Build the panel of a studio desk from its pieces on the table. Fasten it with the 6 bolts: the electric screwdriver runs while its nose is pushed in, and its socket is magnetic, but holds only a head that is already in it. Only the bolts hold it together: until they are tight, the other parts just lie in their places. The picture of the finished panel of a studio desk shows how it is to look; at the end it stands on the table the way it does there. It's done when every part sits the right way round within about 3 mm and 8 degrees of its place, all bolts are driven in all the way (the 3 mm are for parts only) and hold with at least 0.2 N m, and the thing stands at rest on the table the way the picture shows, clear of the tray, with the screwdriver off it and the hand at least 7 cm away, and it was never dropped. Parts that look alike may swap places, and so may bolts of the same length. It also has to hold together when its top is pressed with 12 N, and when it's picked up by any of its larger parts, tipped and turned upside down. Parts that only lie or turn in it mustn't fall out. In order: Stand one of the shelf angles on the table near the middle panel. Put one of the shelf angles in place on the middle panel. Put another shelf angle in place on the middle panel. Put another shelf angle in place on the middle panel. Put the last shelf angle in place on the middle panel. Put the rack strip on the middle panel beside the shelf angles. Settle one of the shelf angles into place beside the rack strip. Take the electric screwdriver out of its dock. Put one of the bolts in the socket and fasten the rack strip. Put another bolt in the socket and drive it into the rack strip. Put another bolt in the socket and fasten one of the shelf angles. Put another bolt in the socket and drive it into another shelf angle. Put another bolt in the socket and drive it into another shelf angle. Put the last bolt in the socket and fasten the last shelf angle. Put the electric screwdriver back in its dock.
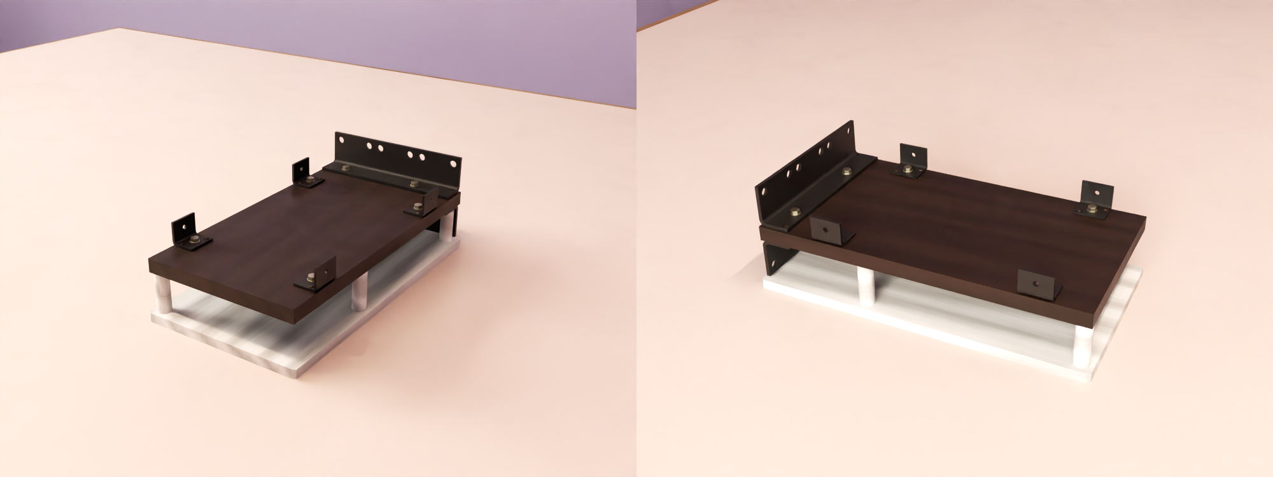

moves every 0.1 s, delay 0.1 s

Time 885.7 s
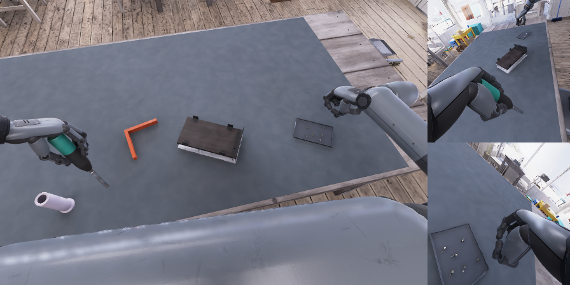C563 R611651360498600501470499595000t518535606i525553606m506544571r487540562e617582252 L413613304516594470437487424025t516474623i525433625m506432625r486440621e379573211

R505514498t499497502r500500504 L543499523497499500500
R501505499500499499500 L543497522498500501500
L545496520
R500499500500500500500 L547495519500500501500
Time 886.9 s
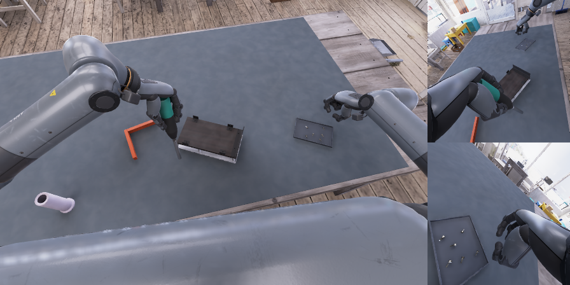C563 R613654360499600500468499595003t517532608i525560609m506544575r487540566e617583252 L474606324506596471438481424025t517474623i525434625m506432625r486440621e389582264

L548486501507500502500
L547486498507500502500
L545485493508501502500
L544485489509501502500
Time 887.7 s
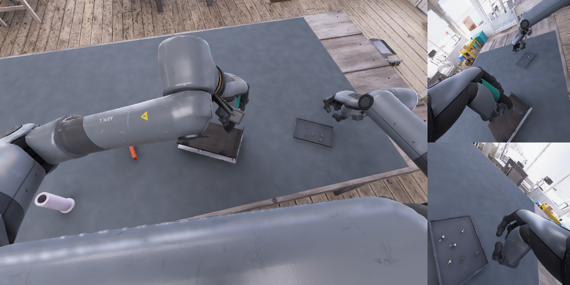C563 R613654360499600500468499595003t517532608i525560609m506544575r487540566e617583253 L512595318499600495438496422025t517474623i525434625m506432625r486440621e415583290

L516495495504501500500
L505497498
hold
hold
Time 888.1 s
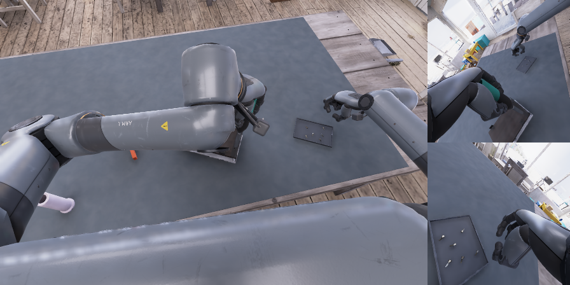C563 R613654360499600500468499595003t517532608i525560609m506544575r487540566e617583253 L516593317499600498437498422025t517474623i525434625m506432625r486440621e419583292

hold
hold
hold
hold
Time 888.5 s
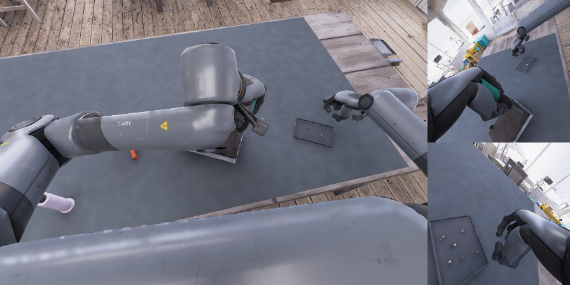C563 R613654360498600500468499595003t517532608i525560609m506544575r487540566e617583253 L516593317499600498437498422025t517474623i525434625m506432625r486440621e419583292

hold
hold
Lm500515494
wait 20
Lt506461483
hold
hold
hold
hold
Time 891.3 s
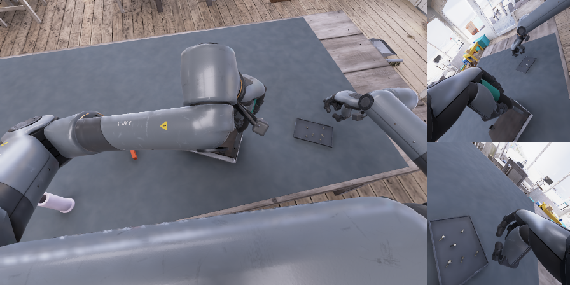C563 R613654360499600500468499595003t517532608i525560609m506544575r487540566e617583253 L516593317499600498437498422025t517474623i525434625m506432625r486440621e419583292

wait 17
Lt506462483
hold
Li498525490
hold
hold
hold
hold
hold
hold
hold
hold
hold
hold
hold
hold
hold
hold
hold
hold
Lt505462483
R499499500500498500500
R494494499499490502500 Lt506462483
R489489499497480504500
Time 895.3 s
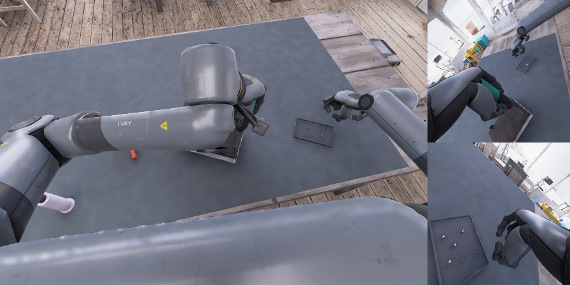C563 R612654360498600500465499594003t517532608i525560609m506544575r487540566e617582254 L516593317499600498437498422025t515474623i525434625m506432625r486440621e419583292

R485487500497474505500
R483489500497471505500
R482493500496470505500
R481499500495470505500
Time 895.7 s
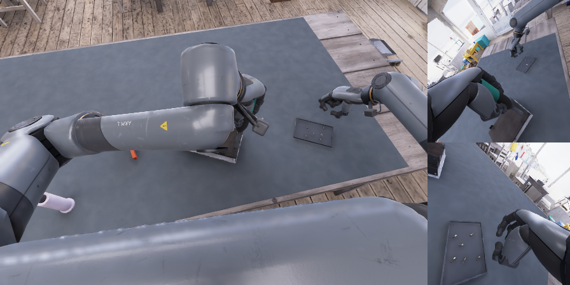C563 R606649359493600494432500573003t517532608i525560609m506544575r487540566e616581264 L516593317499600498437498422025t516474623i525434625m506432625r486440621e419583292

R480505500494470504500
R479512500494470504500
R480518502494470503500
R482522502494472502500 Lt508462483
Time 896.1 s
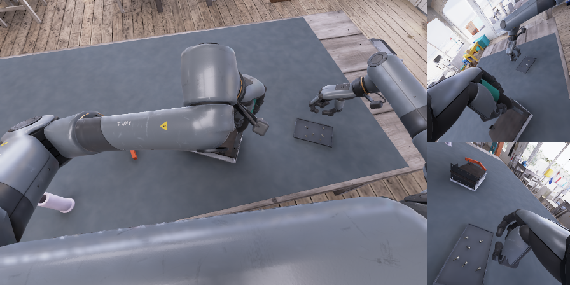C563 R598653359492598482407499536003t517532608i525560609m506544575r487540566e606583282 L516593317499600498437498422025t516474623i525434625m506432625r486440621e419583292

R487522501495480501500
R493520500497488500500
R497512499
Lt506462483
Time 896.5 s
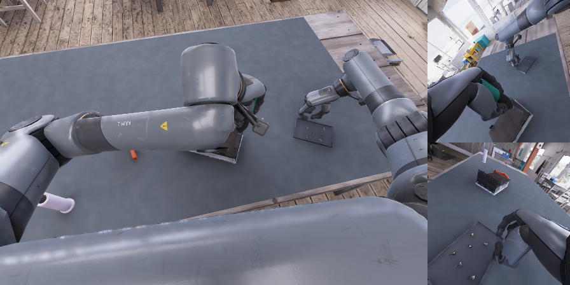C563 R594662359496597475401498510003t517532608i525560609m506544575r487540566e593583296 L516593317499600498437498422025t517474623i525434625m506432625r486440621e419583292

hold
L500499499
hold
hold
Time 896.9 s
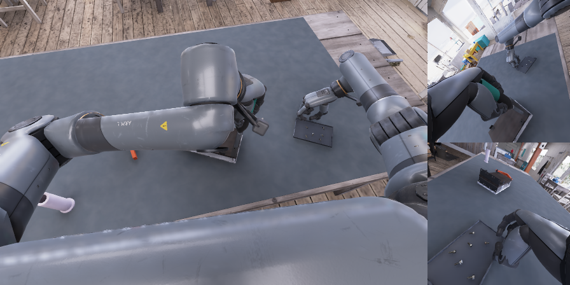C563 R593662360497597475401499510003t517532608i525560609m506544575r487540566e593583296 L516593317499600498437498422025t517474623i525434625m506432625r486440621e419583292

hold
hold
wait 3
Lt505462483
hold
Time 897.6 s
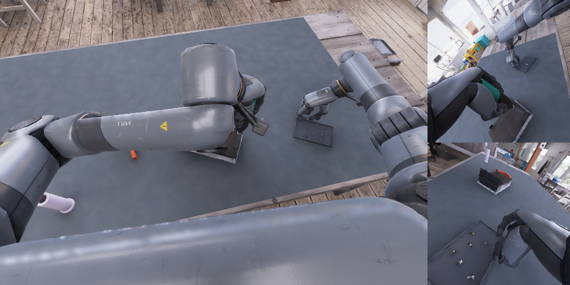C563 R594662360497597475401499510003t517532608i525560609m506544575r487540566e593583296 L516593317499600498437498422025t517474623i525434625m506432625r486440621e419583292

hold
Lm500516493
Lt507462483
hold
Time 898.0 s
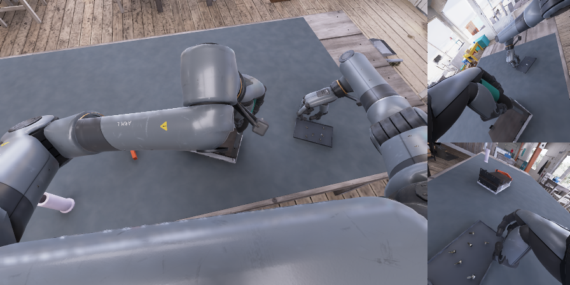C563 R594662360497597475401499510003t517532608i525560609m506544575r487540566e593583296 L516593317499600498437498422025t516474623i525434625m506432625r486440621e419583292

hold
hold
hold
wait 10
R500502495
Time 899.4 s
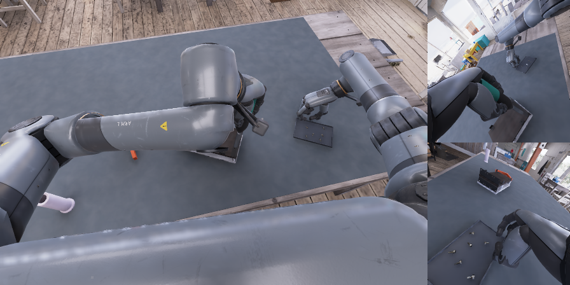C563 R594662360497597475401499510003t517532608i525560609m506544575r487540566e593583296 L516593317499600498437498422025t516474623i525434625m506432625r486440621e419583292

R500505489
R500507487
R500507489
R500507494
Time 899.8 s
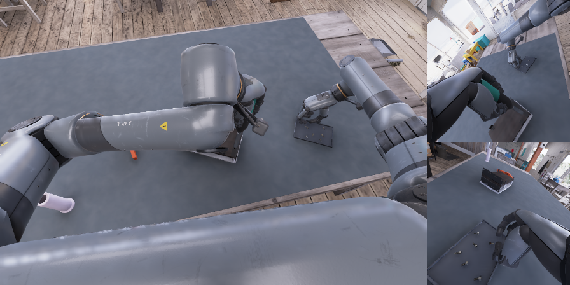C563 R594664356497597475401499510003t517532608i525560609m506544575r487540566e596585292 L516593317499600498437498422025t516474623i525434625m506432625r486440621e419583292

R500507498
R500505500
hold
hold
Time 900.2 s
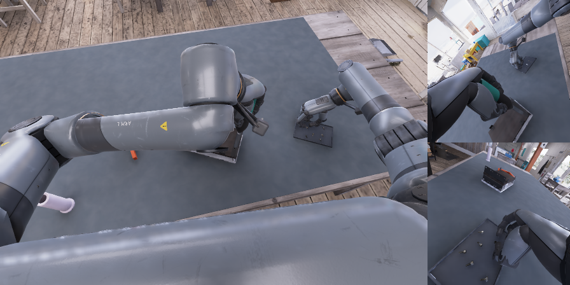C563 R594667354497597475401499510003t517532608i525560609m506544575r487540566e596586291 L516593317499600498437498422025t516474623i525434625m506432625r486440621e419583292

hold
Lt507462483
hold
hold
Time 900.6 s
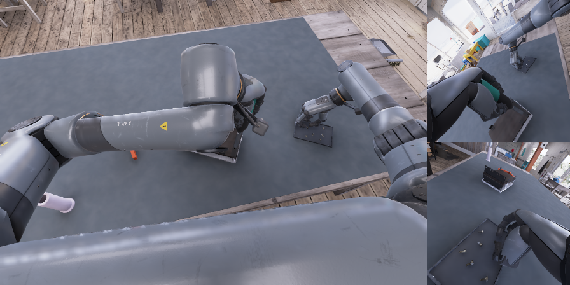C563 R594667355497597475401499510003t517532608i525560609m506544575r487540566e596586291 L516593317499600498437498422025t517474623i525434625m506432625r486440621e419583292

hold
hold
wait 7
R500501500
R501502500
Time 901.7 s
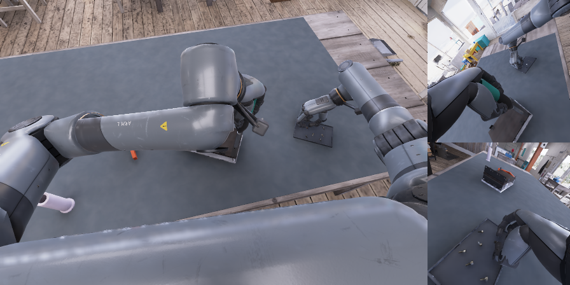C563 R594667355497597475401499510003t517532608i525560609m506544575r487540566e596586292 L516593317499600498437498422025t517474623i525434625m506432624r486440621e419583292

hold
R500501500
R500502500
R500502500
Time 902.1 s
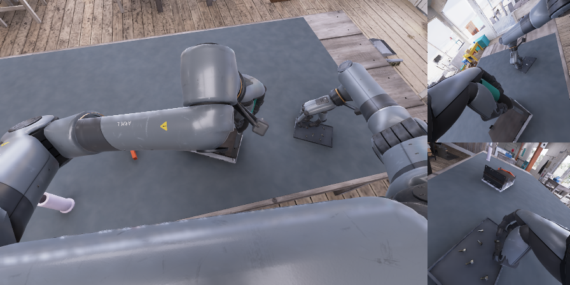C563 R594668355497597475401499510003t517532608i525560609m506544575r487540566e595586293 L516593317499600498437498422025t517474623i525434625m506432624r486440621e419583292

R500502500
hold
R500501500
R499502499
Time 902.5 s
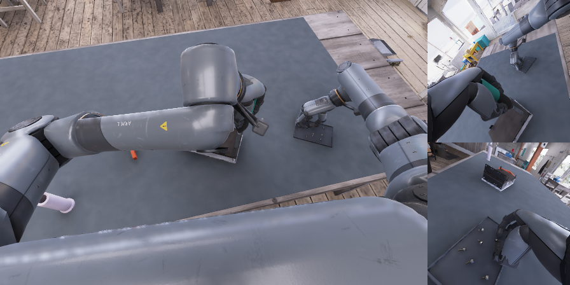C563 R594669355497597475401499510003t517533608i525560609m506544575r487540566e594586293 L516593317499600498437498422025t517474623i525434625m506432624r486440621e419583292

R499503499 Lt505462483
R500500500
hold
hold
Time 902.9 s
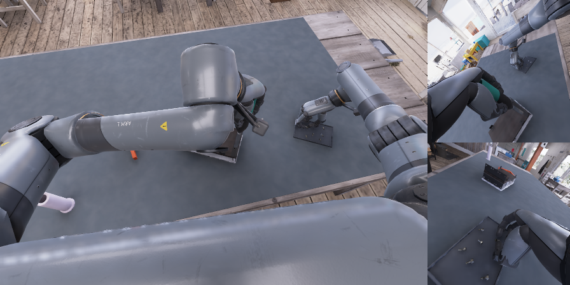C563 R594669355497597475401499510003t517533607i525560609m506544575r487540566e594586294 L516593317499600498437498422025t516474623i525434625m506432624r486440621e419583292

hold
Lt507462483
hold
Rt500501501i500498500
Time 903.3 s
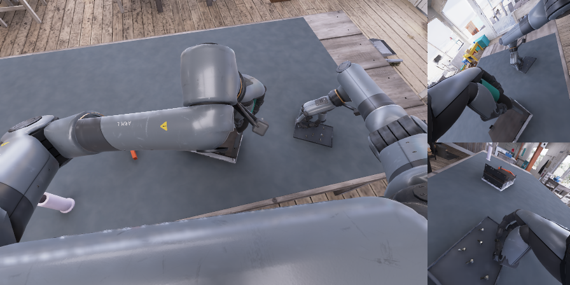C563 R594669355497597475401499510003t517533607i525560609m506544575r487540566e594586293 L516593317499600498437498422025t516474623i525434625m506432624r486440621e419583292

R499500499t500505501i500495500
Rt500505500
Rt500504500i500495500
Rt500503500i500495500
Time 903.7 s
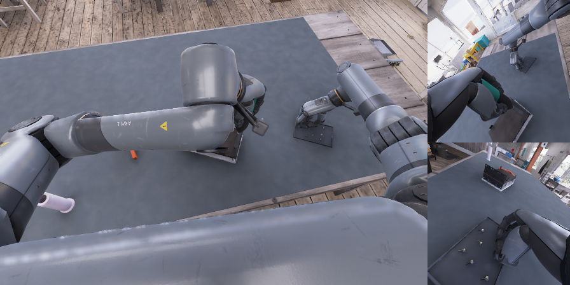C563 R594669355497597475401499510000t517537608i525556609m506544575r487540566e594586293 L516593317499600498437498422025t516474623i525434625m506432624r486440621e419583292

Rt500503500i500495500
Rt500503500
Rt500501500i500499499
Rt500501499i500498498m500500499r500500499
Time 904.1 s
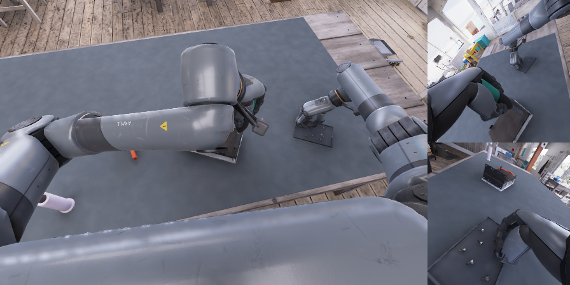C563 R594669355497597475401499510000t517539608i524551610m506544575r487540566e594586293 L516593317499600498437498422025t516474623i525434625m506432624r486440621e419583292

Rm500500497r500500497
Rt500501499i500497498
Rm500500497r500500497e496504500
Rt501503499i500496498m500500497r500500497
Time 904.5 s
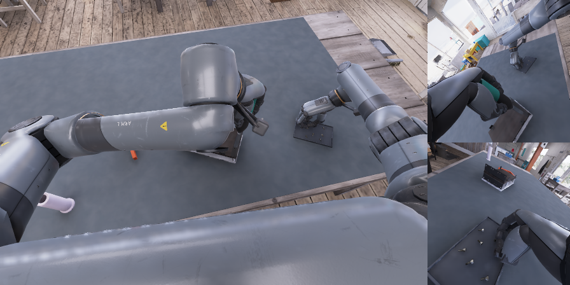C563 R594669355497597475401499510000t517539607i524551609m506544572r487540564e593587293 L516593317499600498437498422025t516474623i525434625m506432624r486440621e419583292

Rm500500497
Rm500500497r500501498
Rm500500497r500501498
hold
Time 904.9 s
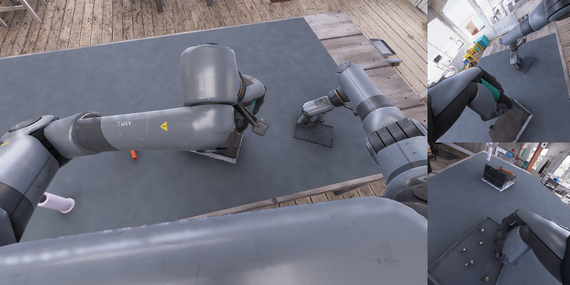C563 R594669355497597475401499510000t517539607i524551609m506544569r487541561e593587293 L516594317499600498437498422025t516474623i525434625m506432624r486440621e419583292

hold
Rm500500499
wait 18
Lt507462484
hold
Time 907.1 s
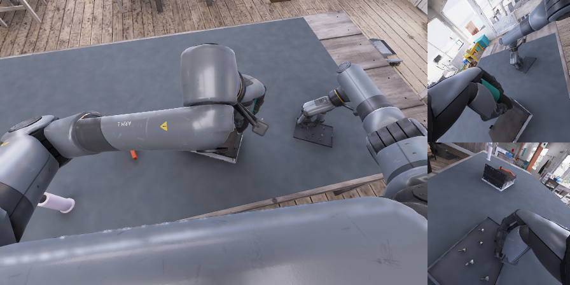C563 R594669355497597475401499510000t517539607i524551609m506544566r487541560e593587293 L516594317499600498437498422025t517474623i525434625m506432624r486440621e419583292

hold
hold
Lt506462483
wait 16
Lt505462483
hold
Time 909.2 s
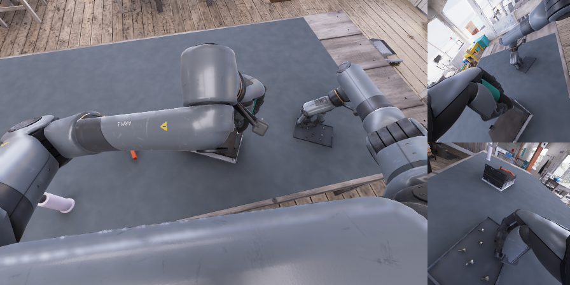C563 R594669355497597475401499510000t517539607i524551609m506544566r487541560e593587293 L516594317499600498437498422025t517474623i525434625m506432624r486440621e419583292

hold
hold
hold
hold
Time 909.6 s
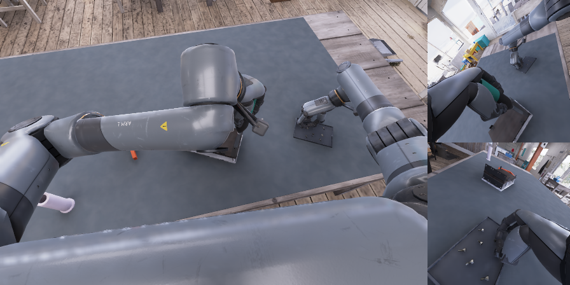C563 R594669355497597475401499510000t517539607i524551609m506544566r487541560e593587293 L516594317499600498437498422025t516474623i525434625m506432624r486440621e419583292

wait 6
R500496500
R500488499 Lt507462484
R500481497497504499500
R498479494491511498500
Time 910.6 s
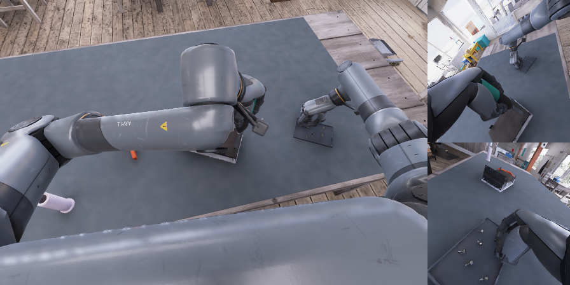C563 R594666354497597475401500511000t517539607i524551609m506544566r487541560e597587289 L516594317499600498437498422025t517474623i525434625m506432624r486440621e419583292

R497480492486516497500
R497484491483520496500
R496488490482522496500
R495489489481523497500
